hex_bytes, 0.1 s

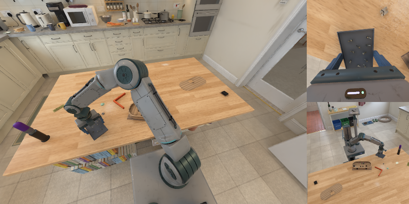R -378 605 319, 0 100 1, 68 0 73, 96. Base. Head -15 49. Camera 678, 0 75 66, 100 0 0

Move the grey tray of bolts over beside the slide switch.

7FA7C48A97EE7F07E9388800800800800800
